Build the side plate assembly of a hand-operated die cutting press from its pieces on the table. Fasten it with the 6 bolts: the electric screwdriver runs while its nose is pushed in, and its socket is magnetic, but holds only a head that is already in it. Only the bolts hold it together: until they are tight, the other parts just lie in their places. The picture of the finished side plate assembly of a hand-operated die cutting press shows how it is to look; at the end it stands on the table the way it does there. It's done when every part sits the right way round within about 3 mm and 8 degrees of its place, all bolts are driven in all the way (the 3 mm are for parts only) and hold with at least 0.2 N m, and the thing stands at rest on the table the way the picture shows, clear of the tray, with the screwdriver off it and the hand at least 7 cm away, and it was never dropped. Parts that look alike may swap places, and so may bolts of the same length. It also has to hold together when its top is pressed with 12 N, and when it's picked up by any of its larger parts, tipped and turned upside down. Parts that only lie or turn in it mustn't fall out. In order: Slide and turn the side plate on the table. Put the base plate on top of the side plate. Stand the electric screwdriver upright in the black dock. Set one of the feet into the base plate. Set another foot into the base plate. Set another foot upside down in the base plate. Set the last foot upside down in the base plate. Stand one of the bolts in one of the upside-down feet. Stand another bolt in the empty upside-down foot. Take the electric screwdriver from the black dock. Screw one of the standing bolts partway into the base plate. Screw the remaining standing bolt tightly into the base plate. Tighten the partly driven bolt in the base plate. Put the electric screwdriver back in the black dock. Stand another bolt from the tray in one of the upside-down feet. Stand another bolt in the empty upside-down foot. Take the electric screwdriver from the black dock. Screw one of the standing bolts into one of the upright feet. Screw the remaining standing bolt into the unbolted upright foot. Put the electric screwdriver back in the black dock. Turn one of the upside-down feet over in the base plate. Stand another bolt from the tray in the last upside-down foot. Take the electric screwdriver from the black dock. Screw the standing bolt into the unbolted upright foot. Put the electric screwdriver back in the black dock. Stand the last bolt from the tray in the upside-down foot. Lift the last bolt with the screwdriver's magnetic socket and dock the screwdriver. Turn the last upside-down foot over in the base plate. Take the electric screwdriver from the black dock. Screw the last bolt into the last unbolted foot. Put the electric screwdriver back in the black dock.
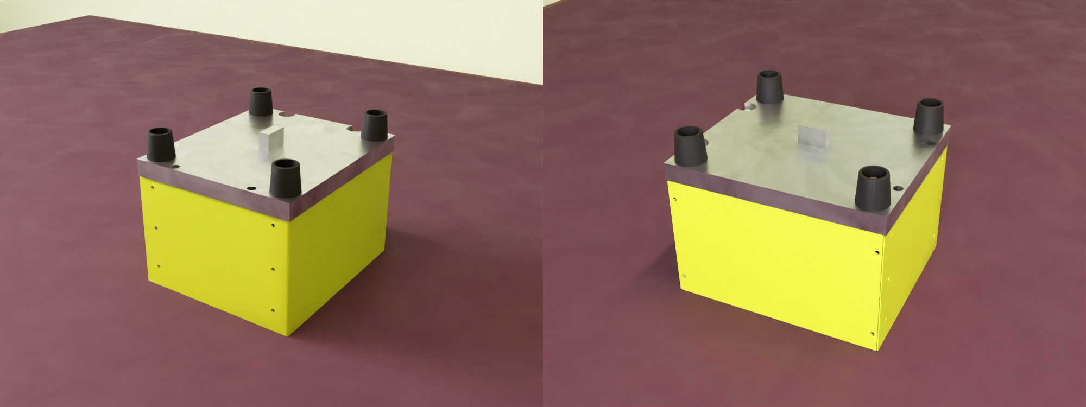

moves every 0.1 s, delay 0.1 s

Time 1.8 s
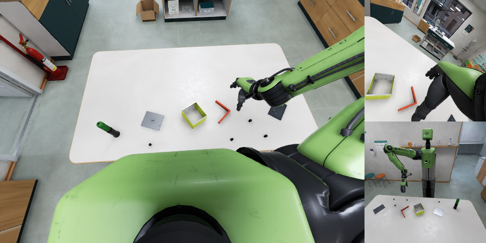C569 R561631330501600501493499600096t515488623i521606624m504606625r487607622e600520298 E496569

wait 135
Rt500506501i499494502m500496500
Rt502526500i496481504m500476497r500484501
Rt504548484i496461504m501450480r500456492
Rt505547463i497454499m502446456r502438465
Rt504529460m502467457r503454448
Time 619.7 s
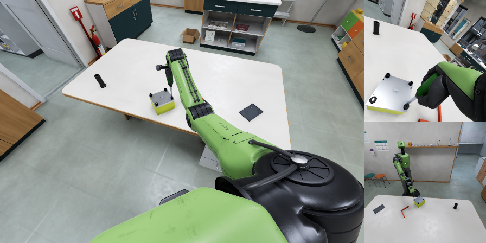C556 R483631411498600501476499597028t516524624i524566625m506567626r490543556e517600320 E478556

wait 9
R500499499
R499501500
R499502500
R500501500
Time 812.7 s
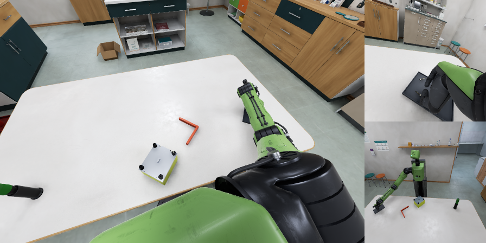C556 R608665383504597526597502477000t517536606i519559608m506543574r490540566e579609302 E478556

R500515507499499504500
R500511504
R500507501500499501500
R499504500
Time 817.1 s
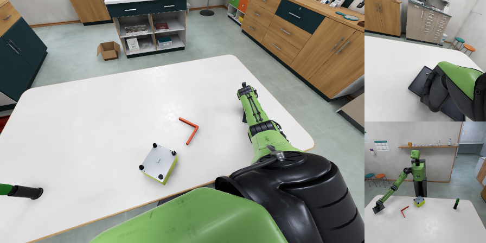C556 R608672386498597526597508479000t518540604i519554606m507543568r490540561e574608306 E478556

hold
Rt500499501m500500506r500500505
Rt500502500i500498500m500500504r500500503
Rt501504498i501496498m500501500r500501499
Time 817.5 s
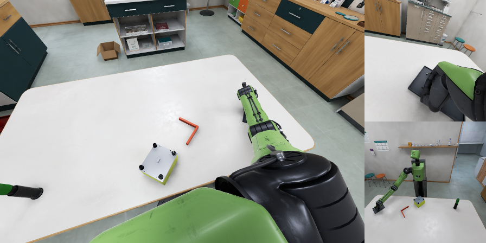C556 R608672386498597526597508479000t518540605i519554607m507543571r490540564e574608306 E478556

Rm500500497r500500497
Rt501505498i501495498m500500497r500500497
Rt500505498m500500497r500500497
Rm500500497
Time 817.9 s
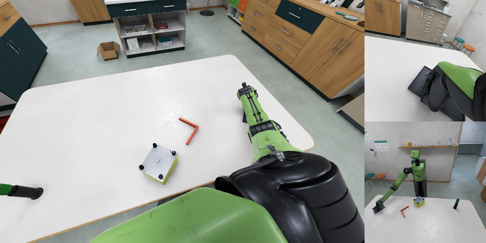C556 R608672386498597525597508479000t518540605i520553607m507543569r490541561e574608306 E478556

Rm500500497r500501497
Rm500500497
Rr500501498
Rm500501498r500501498
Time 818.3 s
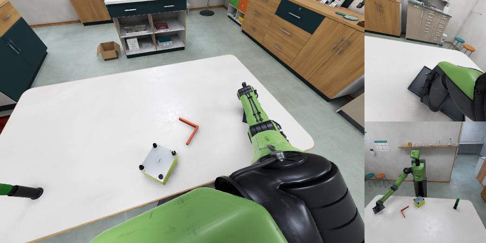C556 R608672386498597525597508479000t518540605i520553607m507543565r490542557e574608306 E478556

Rt500504498i500496498
Rt500503498i500497498m500501499r500501499
R499500500499500500500t500502499i500498499
R499497500m500500501r500500501
R499494500t500501499i500499499m500500502r500499502
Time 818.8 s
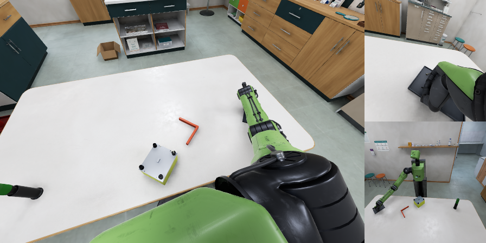C556 R608672386498597525597508479000t518540605i519553607m507545563r490543556e574608306 E478556

R500490500500500499500t500501500m500500503r500499503
R500487500499500499500
R500486500499501499500i500499500m500500502r500499502
R500486500499501499500m500499502
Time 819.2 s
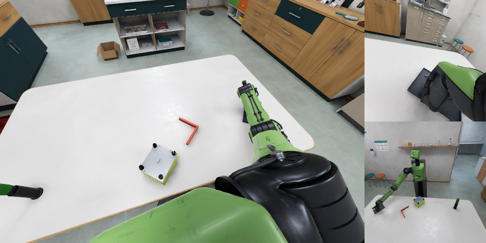C556 R608668386499597524597506478000t518540606i519554607m507544566r490542558e575608306 E478556

R500489500r500500502
R500492500499500500500
R500496500499500500500m500500501r500500501
hold
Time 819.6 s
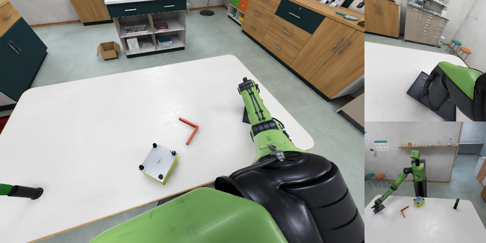C556 R608664386501597523597505477000t518540606i519554607m507543568r490542560e576607306 E478556

hold
hold
Rm500500501
Rr500500501
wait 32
Ri500498499
hold
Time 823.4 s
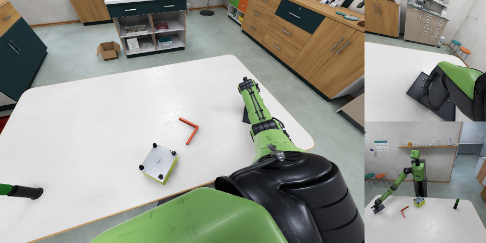C556 R608664386500597522597505477000t518540606i519554607m507543569r490541562e576607307 E478556

hold
R496500500499498500500
R490500502498496501500
R481500504496492502500
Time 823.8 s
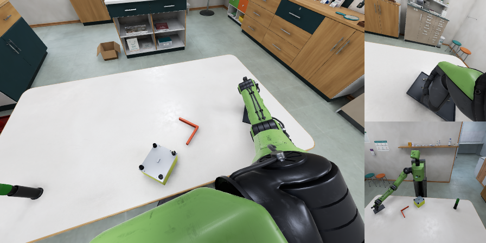C556 R607664386500598522598505478000t518540606i519553607m507543569r490541562e576607306 E478556

R473500505495488502500
R468500504494485502500
R466500504493483503500
R465499503493483503500
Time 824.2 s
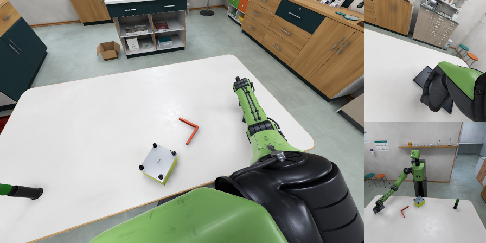C556 R597664387494599515600507494000t518540606i519553607m507543569r490541562e573609307 E478556

R464499503493483503500
R464497502493483503500
R464496502494482502500
R465495502494482502500
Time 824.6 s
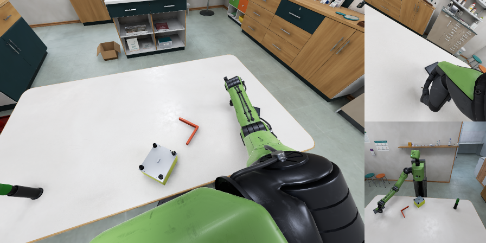C556 R582663388489599502598511518000t518540606i519553607m507543569r490541562e567611307 E478556

R464495500494483502500
R463494500495483502500
R464494499495482502500
R465494498495482502500
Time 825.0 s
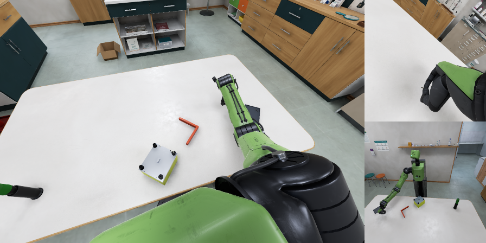C556 R566661388487599490589516542000t518540606i519553607m507543569r490541562e562614307 E478556

R467494497495482502500
R468493497496482501500
R469492497496482501500
R469492496496482501500
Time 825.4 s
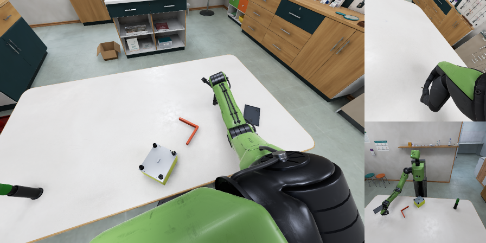C556 R553658386489597480575521563000t518540606i519553607m507543569r490541562e556616308 E478556

R469492496497482501500
R470491495497482501500
R470490494497481501500
R471489494498481501500
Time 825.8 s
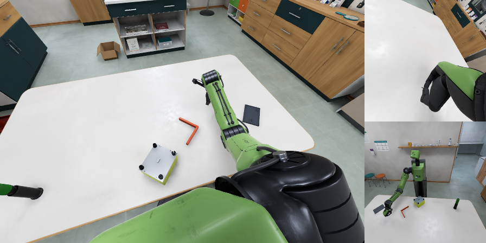C556 R540654384494596473555526579000t518540606i519553607m507543569r490541562e550617307 E478556

R473490494498482500500
R475489494498482500500t499501500
R475487493498482500500
R475487492499481500500
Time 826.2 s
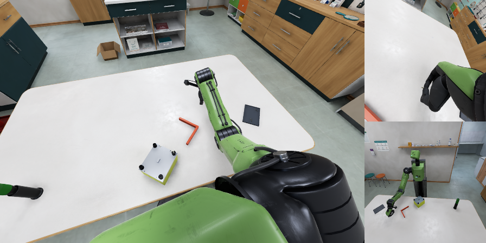C556 R529650381502595469531528591000t518540606i519553607m507543569r490541562e544618307 E478556

R476488492499481500500
R476488492499482500500t500501500
R477486492500482500500
R477485492500481500500
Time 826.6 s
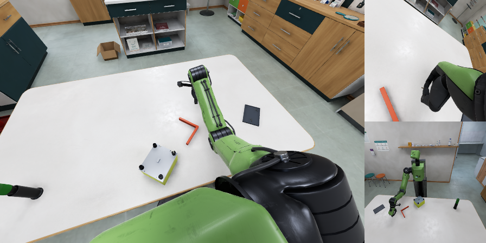C556 R519644378512595470505529595000t517540606i519553608m507543569r490541562e538619307 E478556

R478484492500481499500
R478485492501482499500
R480486493501484500500
R485489494501488500500
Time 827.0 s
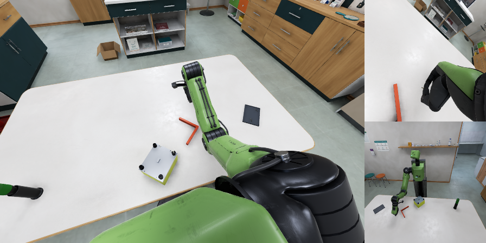C556 R510638375520595476479528594000t517540606i519553608m507543569r490541562e532619306 E478556

R490493496501492500500
R495497498500495500500
R498499499
hold
